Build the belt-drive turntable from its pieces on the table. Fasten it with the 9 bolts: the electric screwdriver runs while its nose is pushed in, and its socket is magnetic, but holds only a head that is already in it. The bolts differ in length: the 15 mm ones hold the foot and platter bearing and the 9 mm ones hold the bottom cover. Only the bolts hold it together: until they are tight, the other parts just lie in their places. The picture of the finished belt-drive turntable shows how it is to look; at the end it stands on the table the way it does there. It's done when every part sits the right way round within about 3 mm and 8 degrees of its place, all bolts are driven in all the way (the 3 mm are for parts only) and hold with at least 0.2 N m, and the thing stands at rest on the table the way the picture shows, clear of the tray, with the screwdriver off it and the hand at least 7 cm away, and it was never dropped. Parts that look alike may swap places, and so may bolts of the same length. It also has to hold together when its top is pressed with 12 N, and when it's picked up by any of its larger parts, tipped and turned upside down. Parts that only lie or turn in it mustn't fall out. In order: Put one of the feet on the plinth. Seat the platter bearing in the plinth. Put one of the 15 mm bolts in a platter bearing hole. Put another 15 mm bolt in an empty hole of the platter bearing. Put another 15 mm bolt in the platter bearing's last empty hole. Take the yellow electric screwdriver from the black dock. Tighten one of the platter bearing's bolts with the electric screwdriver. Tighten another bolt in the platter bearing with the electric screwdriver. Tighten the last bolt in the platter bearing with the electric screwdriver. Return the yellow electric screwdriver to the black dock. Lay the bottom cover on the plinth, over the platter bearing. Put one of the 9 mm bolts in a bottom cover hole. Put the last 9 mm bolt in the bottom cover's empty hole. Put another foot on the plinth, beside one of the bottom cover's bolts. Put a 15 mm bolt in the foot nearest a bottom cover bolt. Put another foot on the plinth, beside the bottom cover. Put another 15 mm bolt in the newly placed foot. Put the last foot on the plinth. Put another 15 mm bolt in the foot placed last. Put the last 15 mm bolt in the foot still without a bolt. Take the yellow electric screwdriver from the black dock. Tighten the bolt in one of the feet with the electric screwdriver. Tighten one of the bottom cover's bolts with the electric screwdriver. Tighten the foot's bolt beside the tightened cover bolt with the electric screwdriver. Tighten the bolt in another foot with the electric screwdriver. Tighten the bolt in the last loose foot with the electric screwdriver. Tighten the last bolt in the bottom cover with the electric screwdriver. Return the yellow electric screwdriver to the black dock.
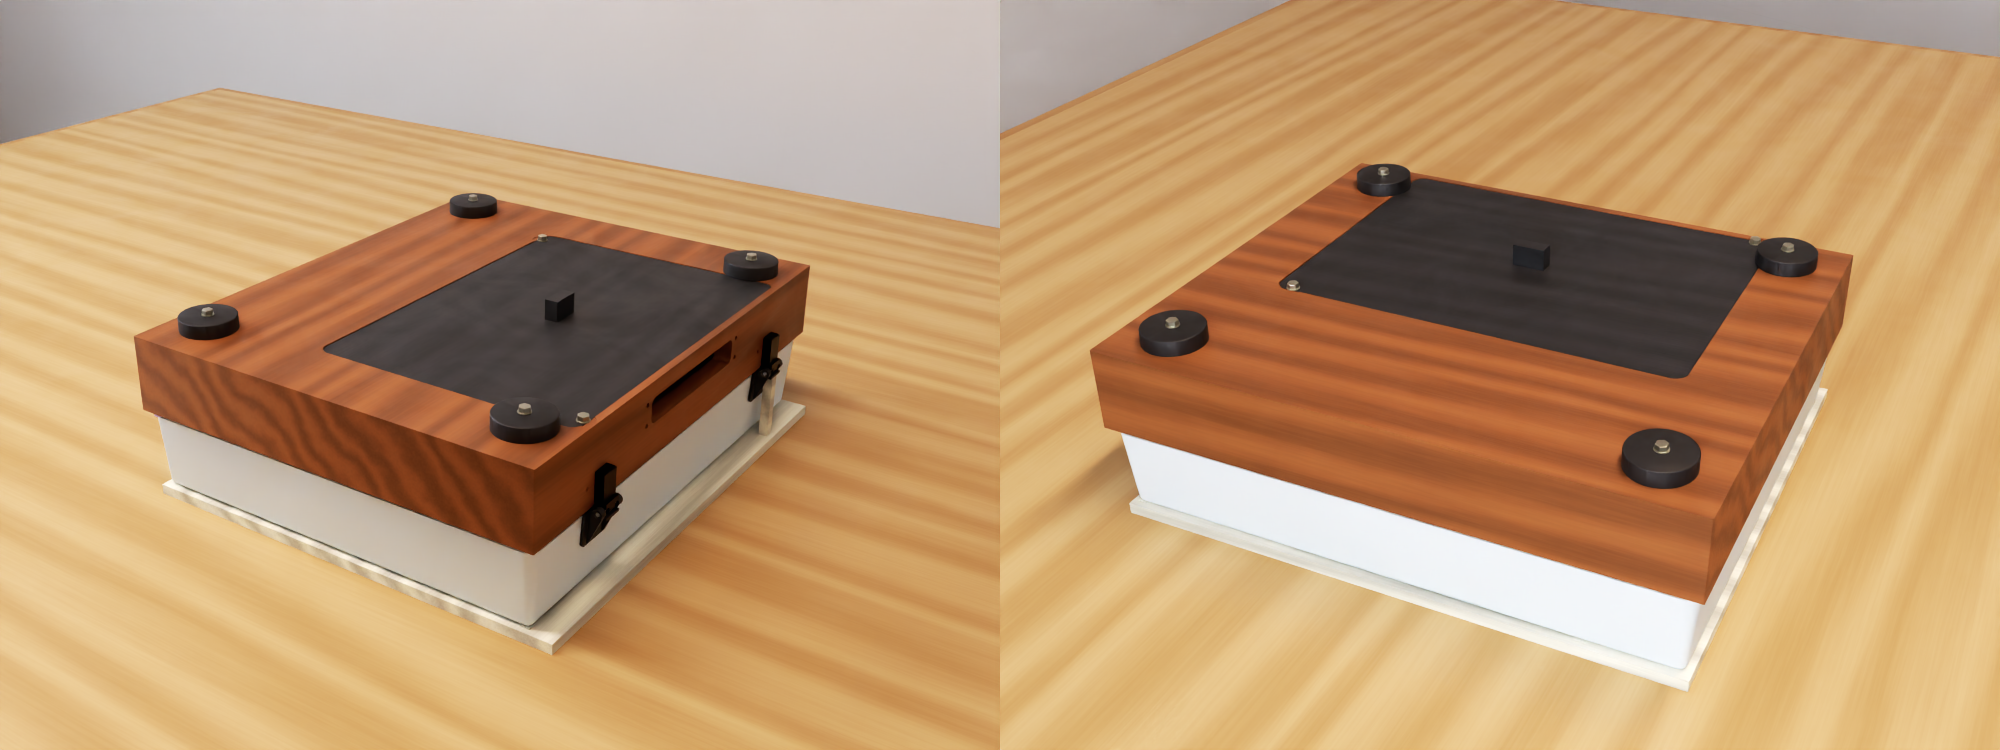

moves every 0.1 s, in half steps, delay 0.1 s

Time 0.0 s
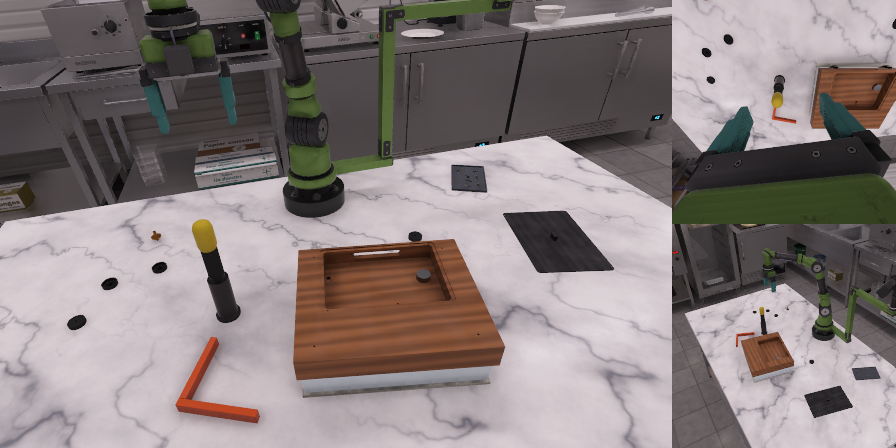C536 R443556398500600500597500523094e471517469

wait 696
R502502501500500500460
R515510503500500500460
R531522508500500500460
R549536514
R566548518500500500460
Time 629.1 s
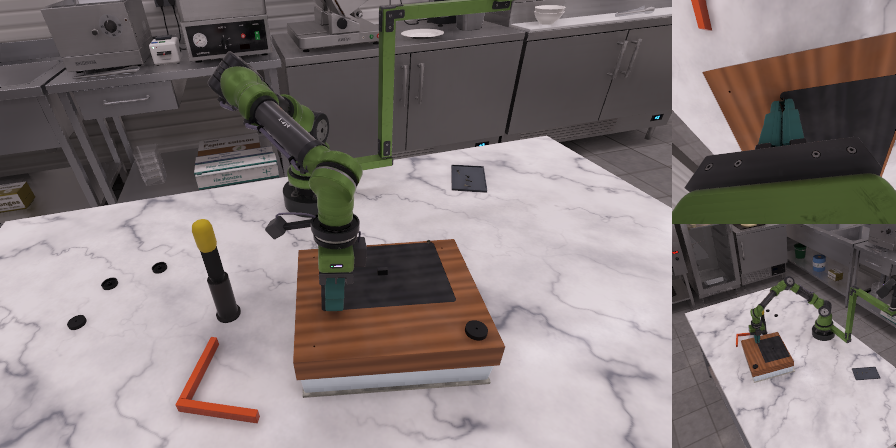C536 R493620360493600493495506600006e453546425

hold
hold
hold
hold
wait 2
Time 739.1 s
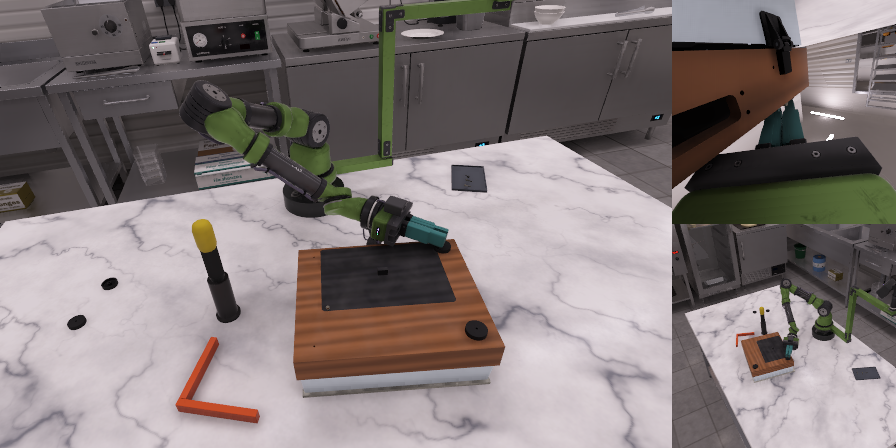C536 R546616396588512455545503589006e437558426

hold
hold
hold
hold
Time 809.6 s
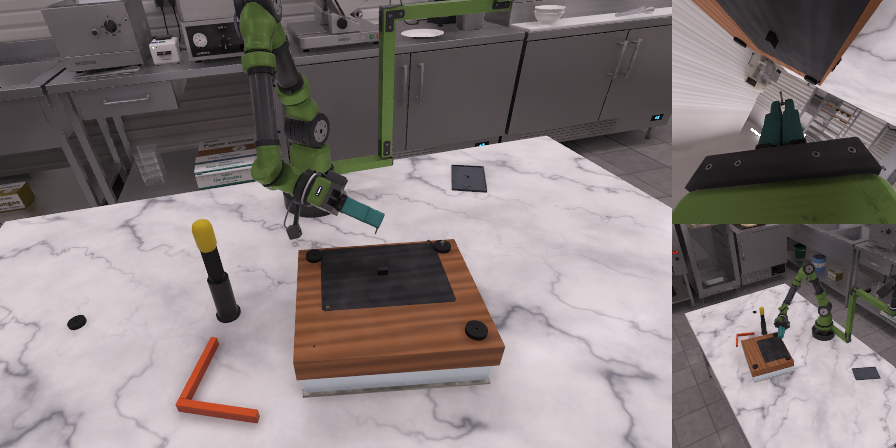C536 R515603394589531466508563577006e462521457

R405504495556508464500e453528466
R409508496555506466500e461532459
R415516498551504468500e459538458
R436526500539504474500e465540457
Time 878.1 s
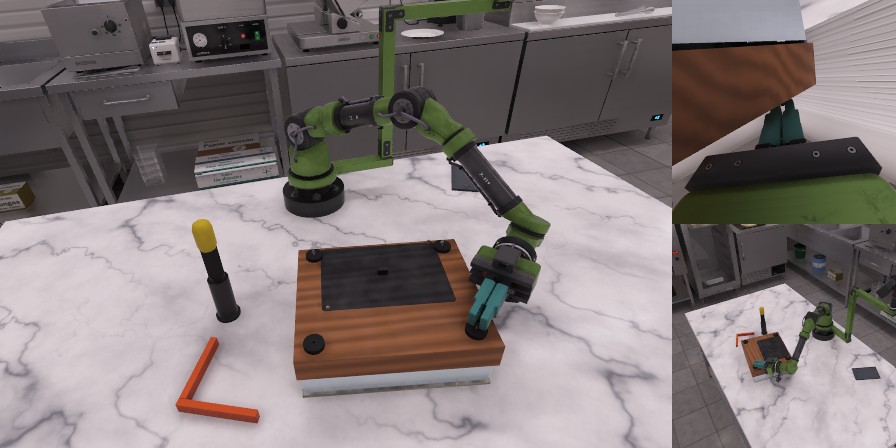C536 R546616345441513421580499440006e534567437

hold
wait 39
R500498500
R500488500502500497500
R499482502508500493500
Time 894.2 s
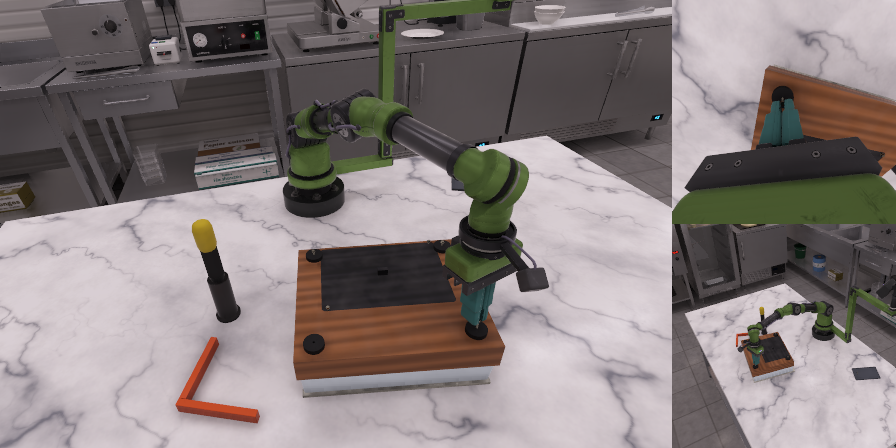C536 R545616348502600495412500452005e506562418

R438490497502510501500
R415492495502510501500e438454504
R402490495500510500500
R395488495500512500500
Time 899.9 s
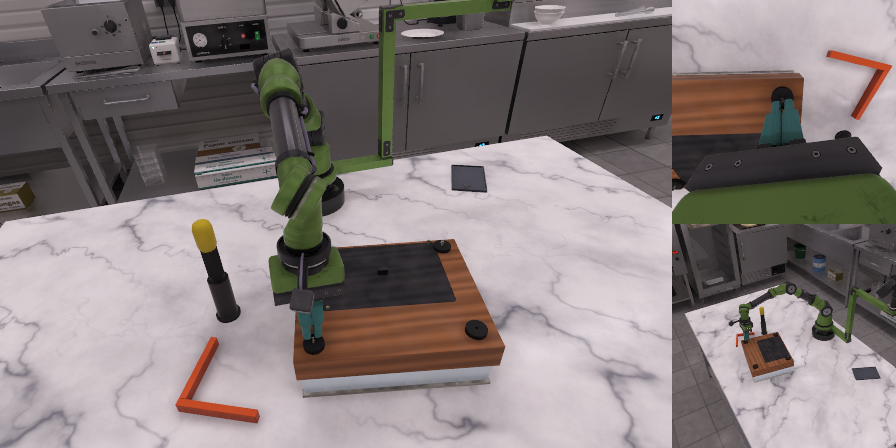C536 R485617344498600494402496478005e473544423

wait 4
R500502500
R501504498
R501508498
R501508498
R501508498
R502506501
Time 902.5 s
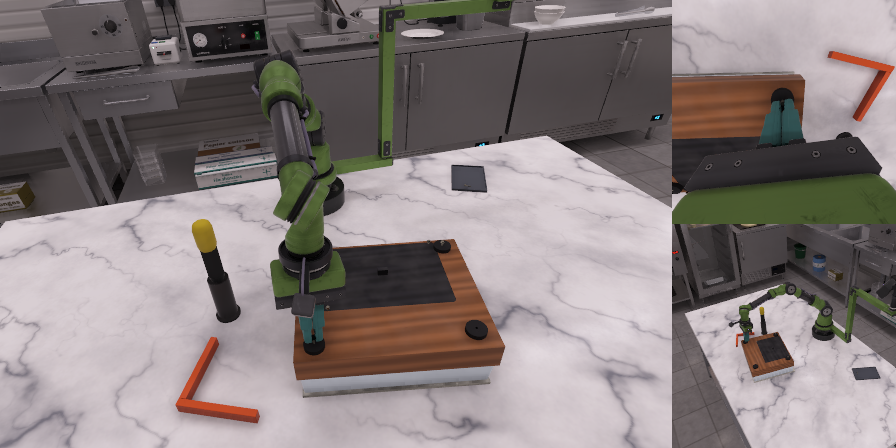C536 R485619344497600494402496478005e473545422

hold
hold
hold
hold
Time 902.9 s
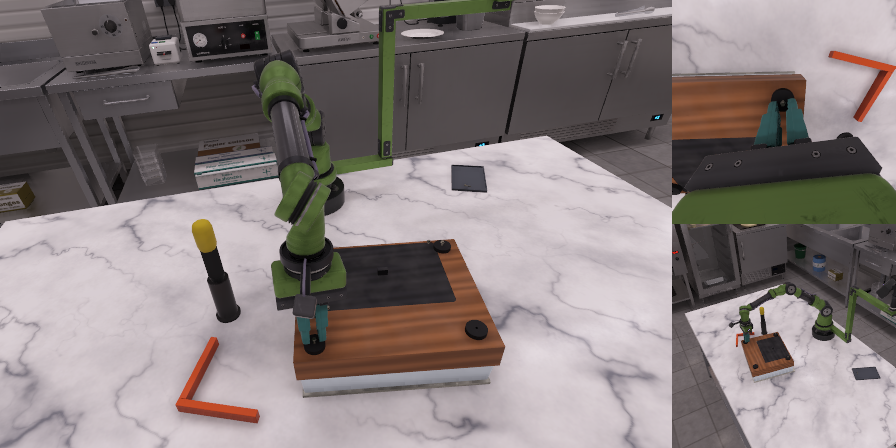C536 R485619344497600494403496478013e473545422

hold
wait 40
R500498500
R501484498501498498500
R506468499500498497500
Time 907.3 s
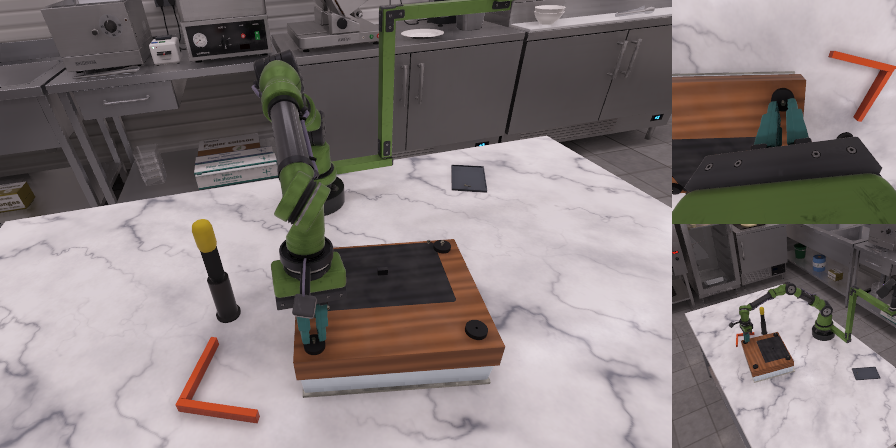C536 R485619344497600494402496478013e473545422

R527460497499496492500
R554462494496496485500
R577476492494492478500
R593488491493490473500
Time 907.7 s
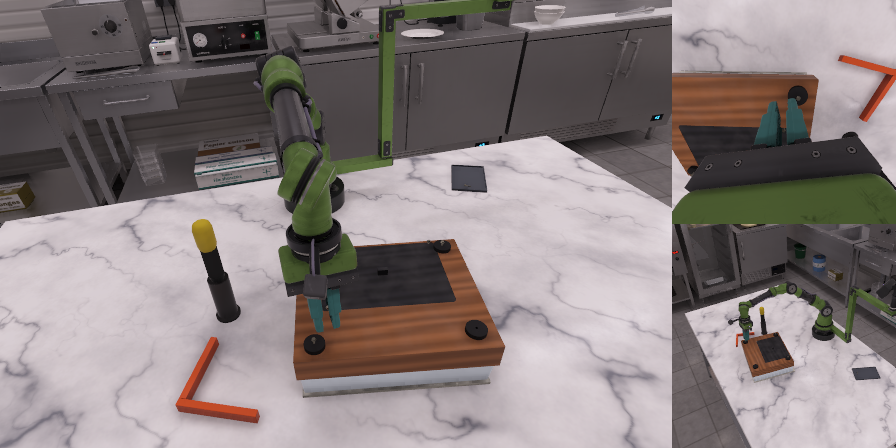C536 R491612343504600493403502476013e474544423

R599496490494490471500
R601498490492492470500e501512491
R603498491492494470500
R600500491492496470500
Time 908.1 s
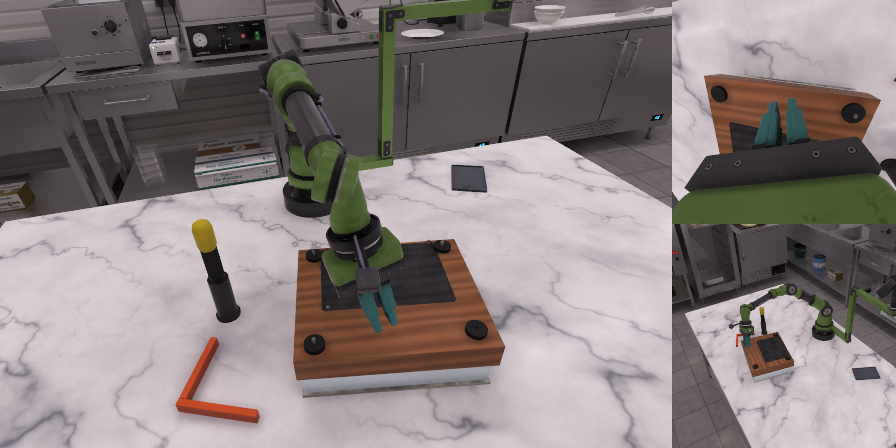C536 R514610341527595488408522468013e476545422

R599502493491496469500
R598502495491498469500
R603502498494500468500e500516490
R606500500494504468500
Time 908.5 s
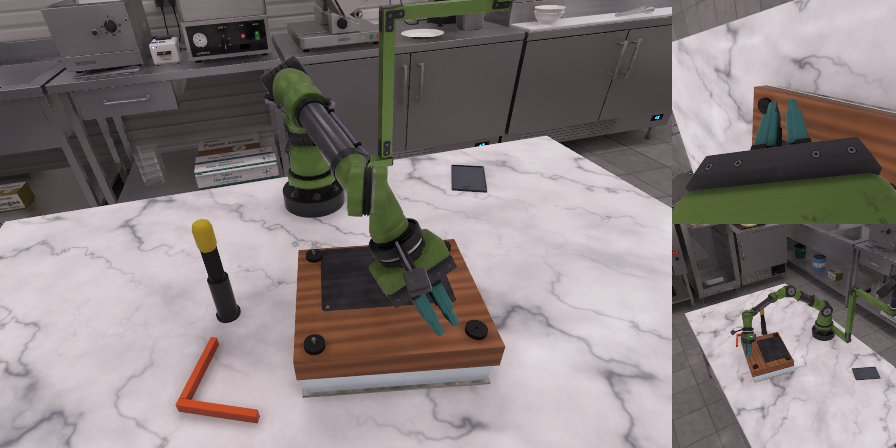C536 R535610340548586484416540464013e477548420

R603502501494506468500
R602504503495510466500e521508495
R598508502496514468500e531506498
R596508503496516468500e537506500
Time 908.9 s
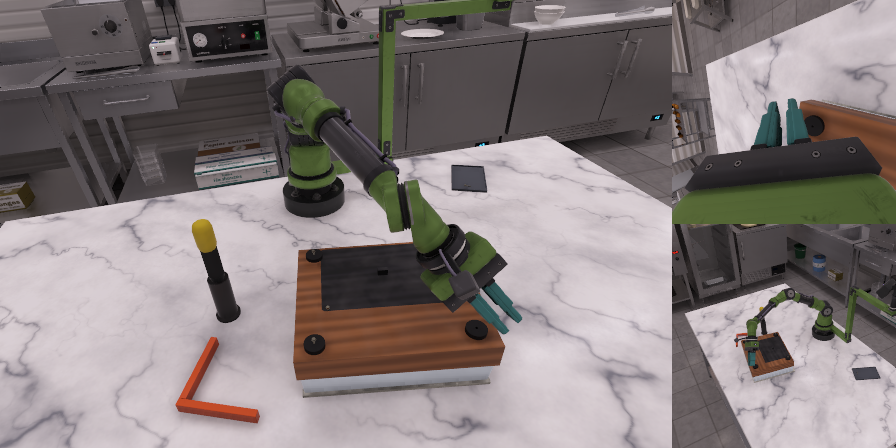C536 R557611340566572478425558467013e480551418

R592514505500520470500e539506501
R587518509503524472500e540508502
R583526518505526476500e542506503
R579532528507528480500
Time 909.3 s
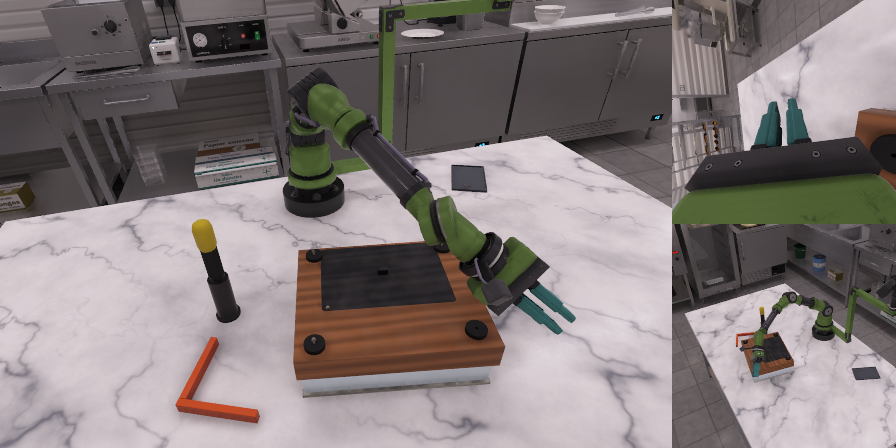C536 R577614342575557467435573478013e488553418

R573536539509526487500e540506507
R568534549511524491500
R561532562512520497500
R555532574512516501500e522502506
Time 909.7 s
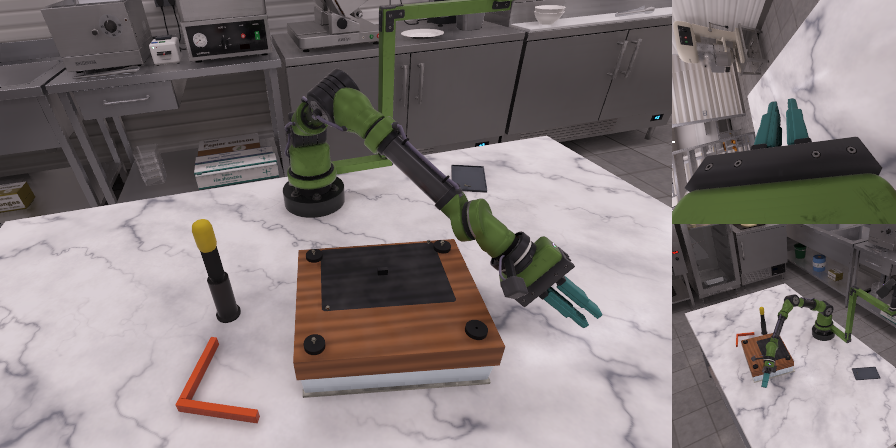C536 R592621351573553457440580495013e496554419

R546522586509510504500
R539516593509506509500e517488515
R537502596506500512500e529472531
R536494600505494514500
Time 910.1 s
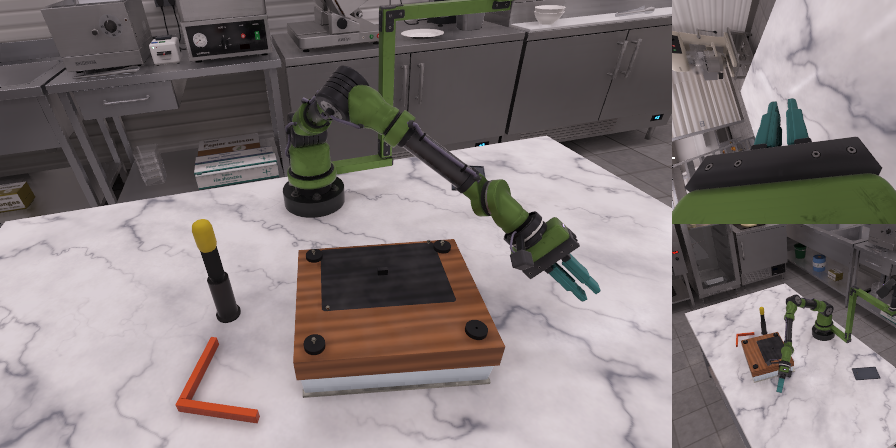C536 R602625369568559457436577505013e500553421

R530486601502490514500
R526482600501488516500
R520482601498484516500
R517484602497480518500
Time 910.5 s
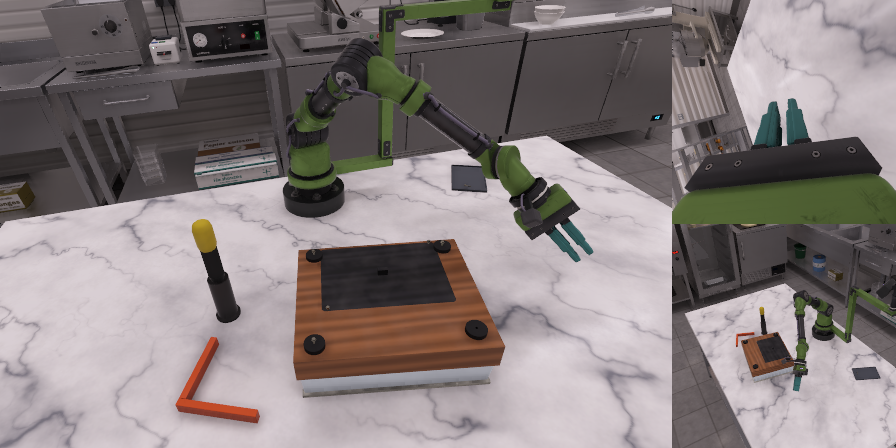C536 R608623388565566461429571502013e507545430

R514486604496478519500e499484514
R511490604497474520500
R504496604496472522500
R499502603496472522500
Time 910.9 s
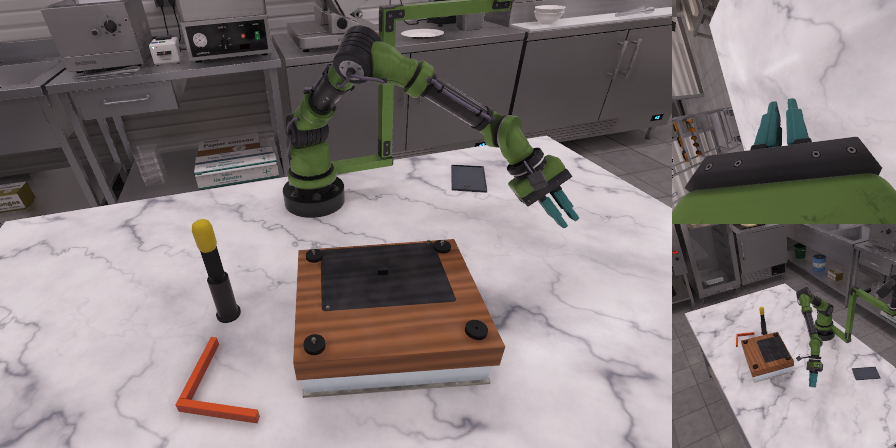C536 R611620412560575471420558486013e508541435

R494504604495470524500
R486506601495468524500
R484508600497466525500
R484510597497466525500
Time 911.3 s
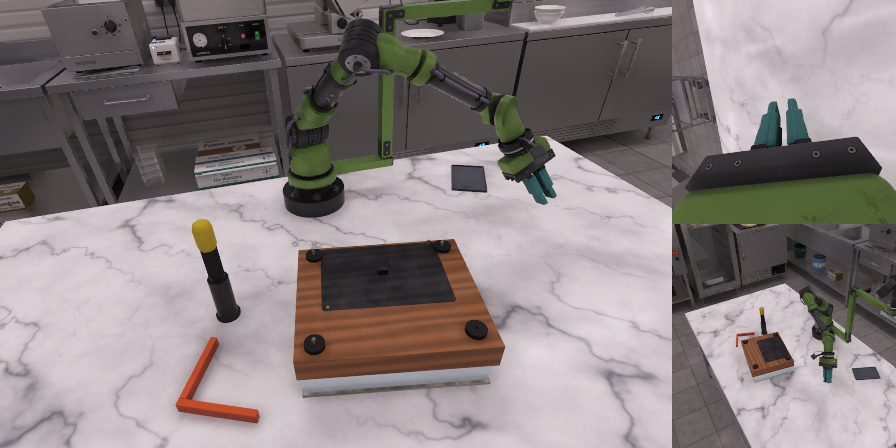C536 R609620432553582479417545468013e509539438

R480516599497464528500e520512503
R476520601497462528500
R471520598497462528500
R465522596497462525500
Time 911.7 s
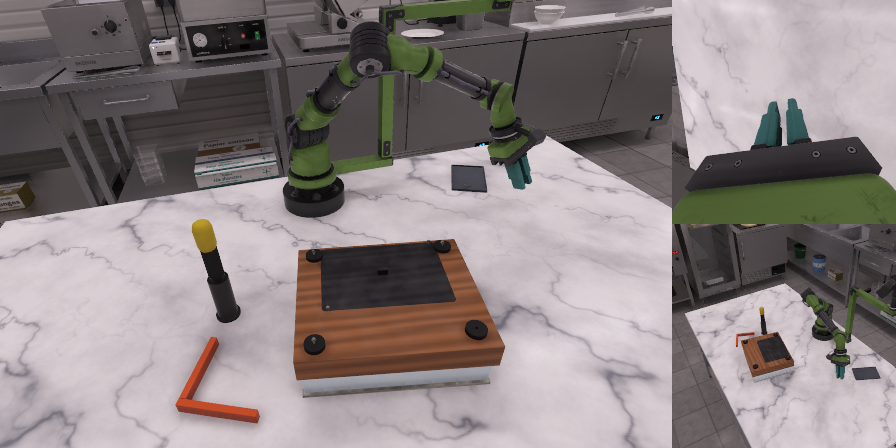C536 R604624456538592491423526442013e513540439

R459522591498460526500
R453524585497460528500e528518506
R450526582497458528500
R447528583500458527500
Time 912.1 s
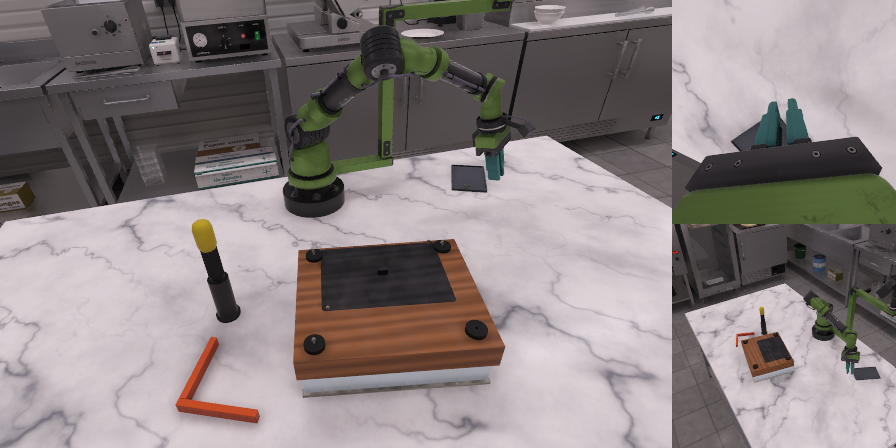C536 R595629475521598497440511421013e519542442

R447532580500460527500
R448536571498462526500
R460542552500470520500
R472542534501482513500e529532504
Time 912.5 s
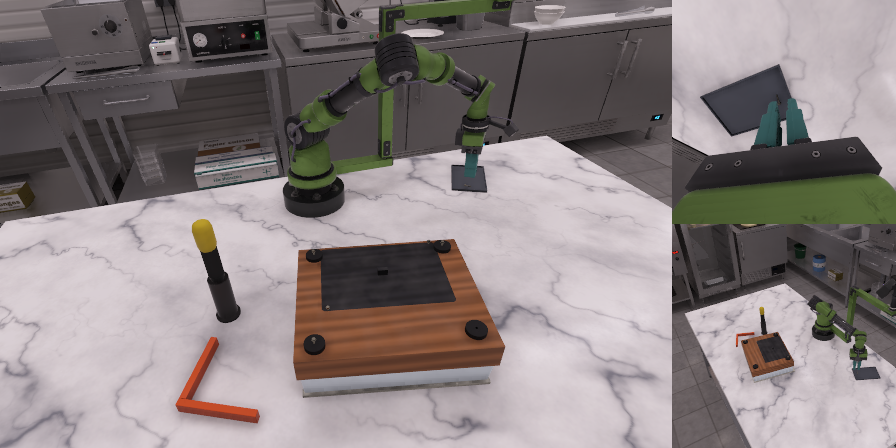C536 R584636491503600500464501407013e526546445

R485534517501492506500
R495524506
R500512500500500500500
hold
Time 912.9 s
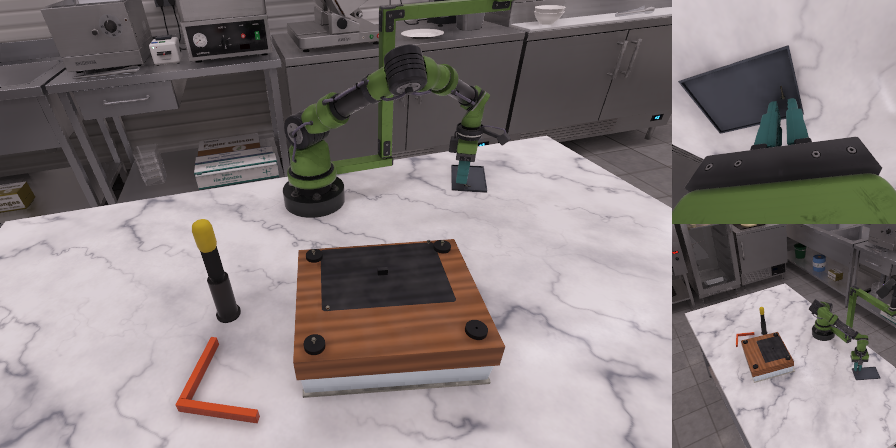C536 R581643494498600500469500405013e531551446

R501500498
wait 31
R500502500
R501506498
R501508498
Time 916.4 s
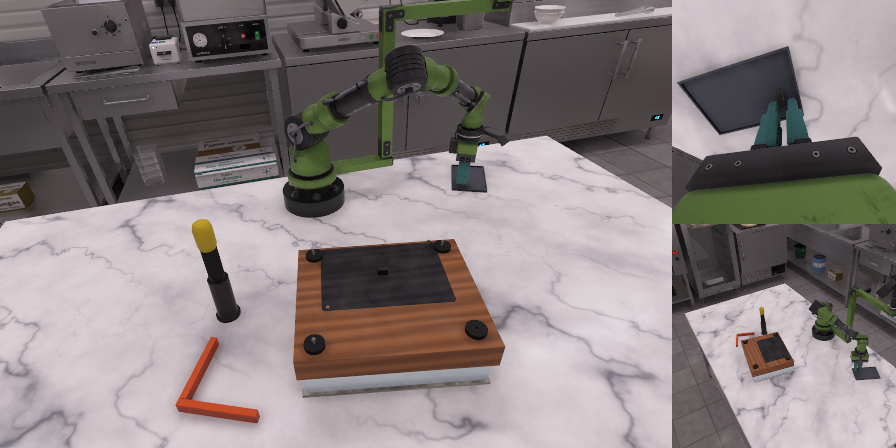C536 R581643494499600500469500405013e531552446

R500506500
R500506500
R500508500
R501508498
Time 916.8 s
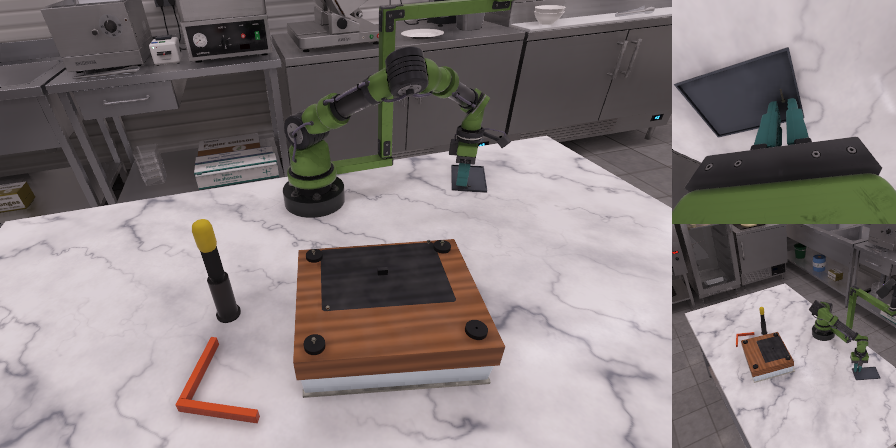C536 R581644494499600500469500405013e531552446

R501506498
R500506500
R500506500
R500504500
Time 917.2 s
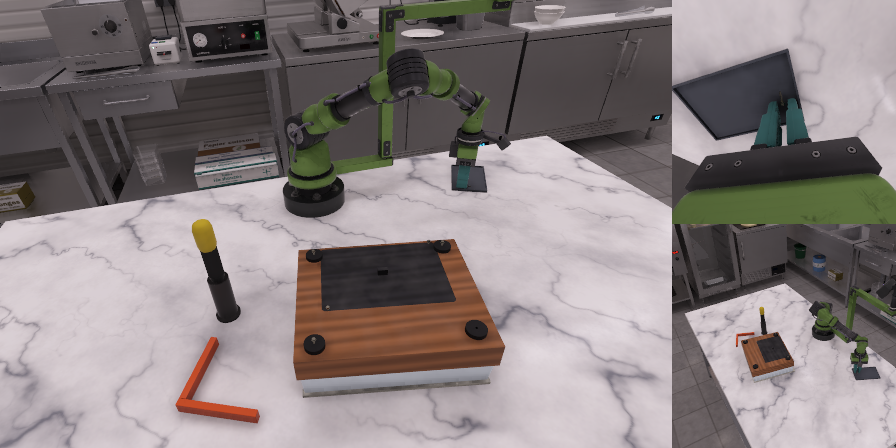C536 R582646493499600500469500405013e532553446

R500502500
R500502500500500500495
hold
R500502500500500500495
hold
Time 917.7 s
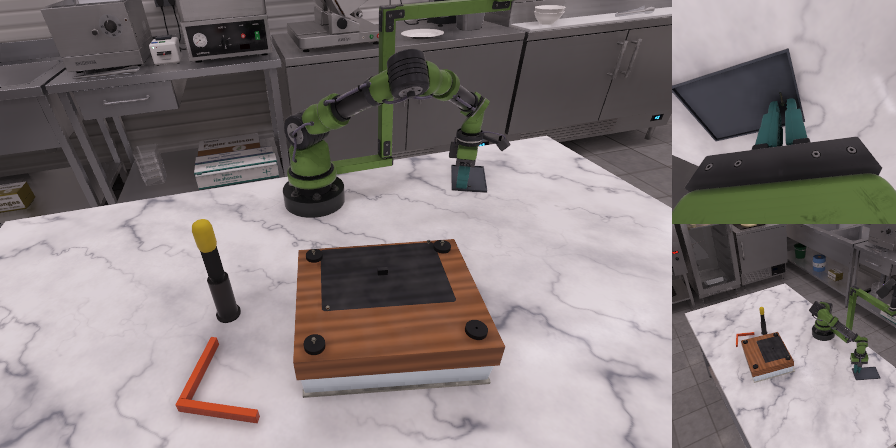C536 R582646494499600500469500405011e532553446

R498502499500500500497
hold
hold
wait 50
R498490499
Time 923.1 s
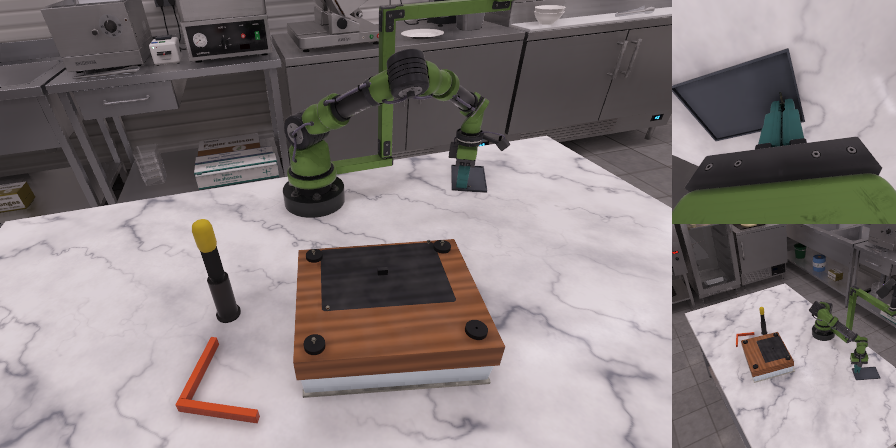C536 R582646494499600500469500405006e532553445

R500474497
R504460481499494502500
R506458458499488502500
R502464430502482501500e462496457
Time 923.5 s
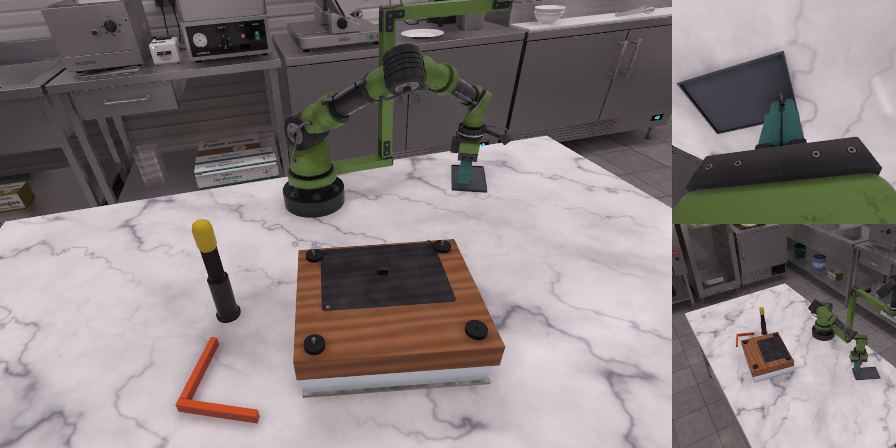C536 R582640491498600500472499404006e530551445

R497474406502478501500
R492480395500478500500
R490484394500478500500e448510445
R488486395500480500500
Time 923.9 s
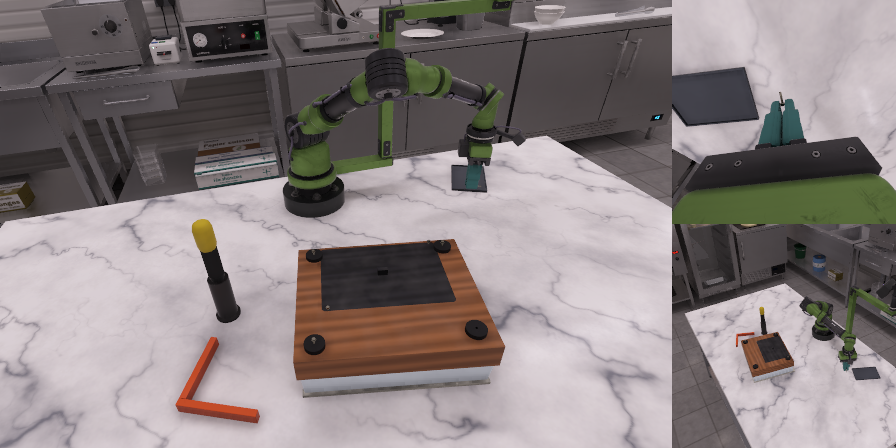C536 R581634471498600500487500401006e520550435

R486488396500482500500
R488488397499482502500e455516460
R489490393499482502500
R485490395498482506500
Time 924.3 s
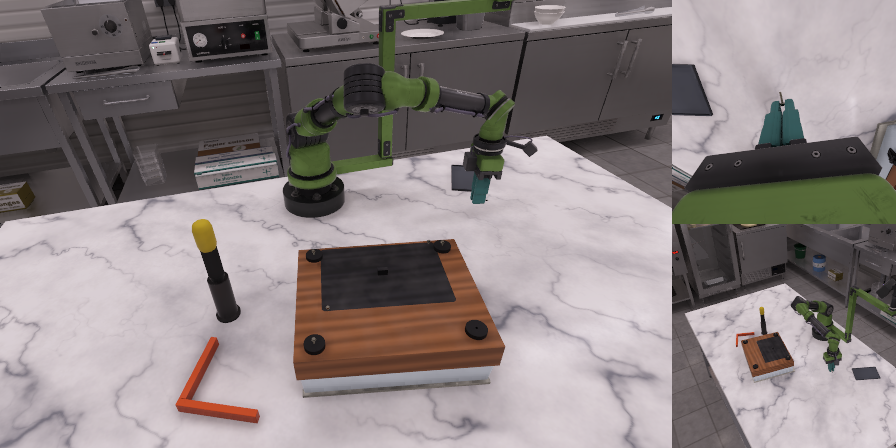C536 R579632451498600500499500400006e510553425

R481490397498482513500
R480488399497482520500e499520487
R481490397496484526500
R481488400494484532500
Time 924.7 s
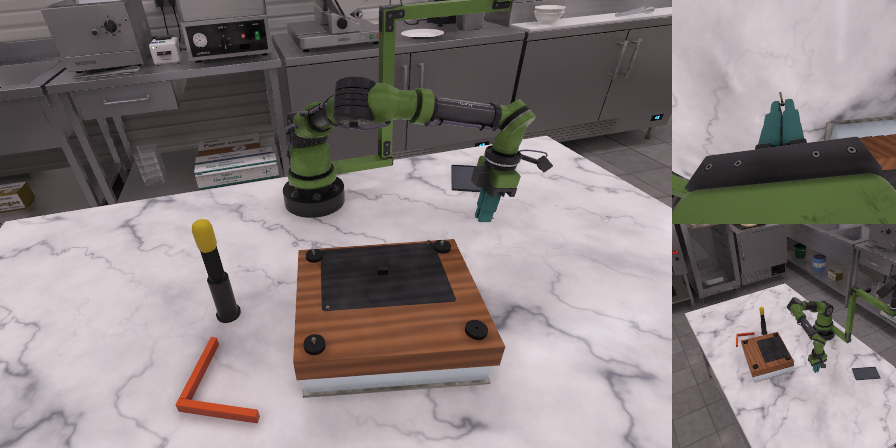C536 R574629426487599498514500401006e505557421

R481484400492484534500
R480484401491482536500
R477484402489482536500e551530515
R475480405487484535500
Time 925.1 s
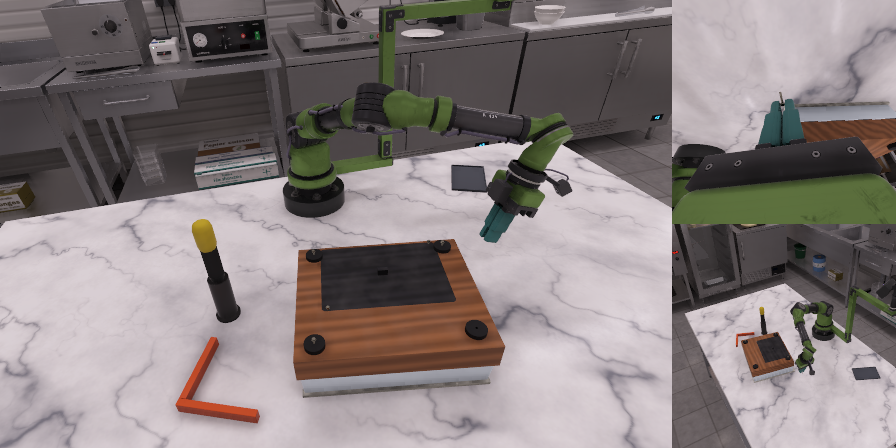C536 R570626405463593490527500404006e514561423

R473480408487484535500
R471478410487484535500
R472476413485482534500
R472474416484482533500
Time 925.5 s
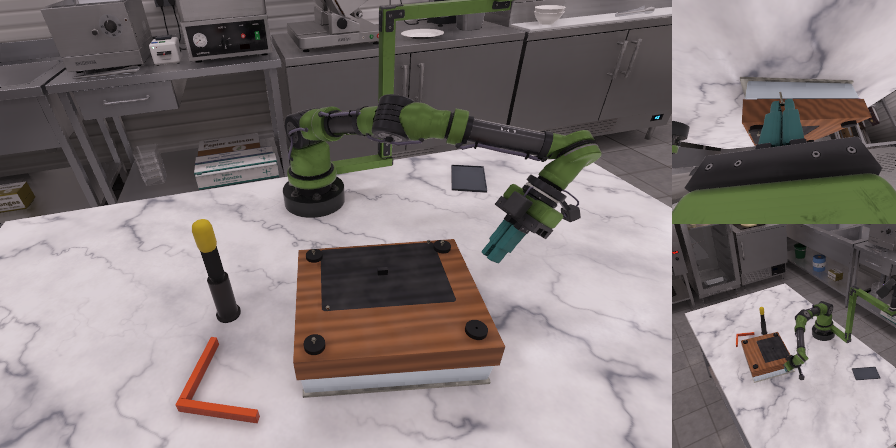C536 R565622388445581479536501407006e524568427

R474470417482484531500
R473468418482484531500
R470468422482482531500
R470468426480482530500
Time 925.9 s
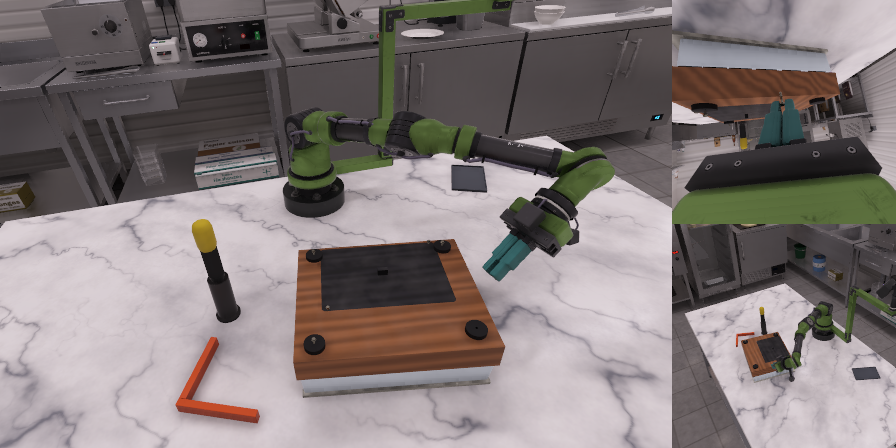C536 R559616370432564464547500412006e531577430

R469468430479484529500
R469468433479484529500
R470470439479482529500e472500474
R472482447478482526500
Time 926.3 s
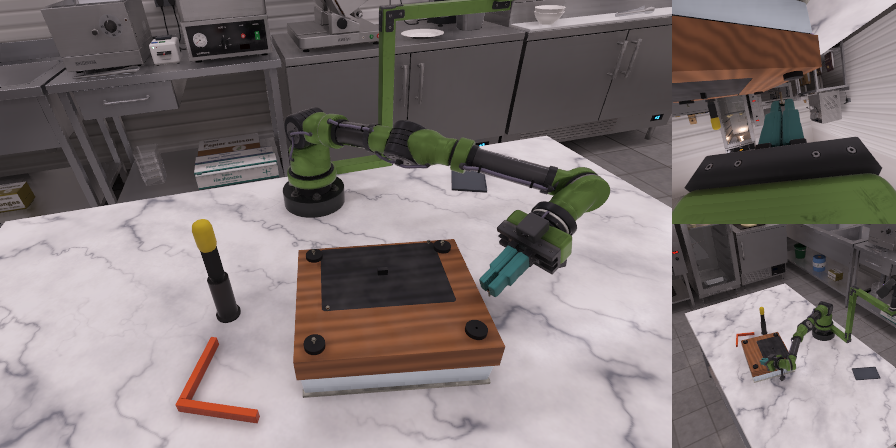C536 R551609354425538447558500419006e530582428

R474494454480484525500
R481510469482486521500
R490524483484488518500
R496528495490492510500
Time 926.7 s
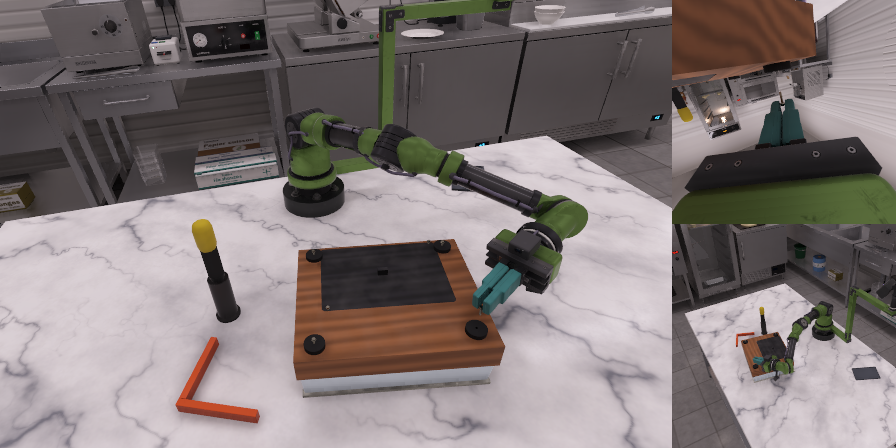C536 R546609346427517434567500426006e524581423

R498524499
R500514500
hold
R500502500
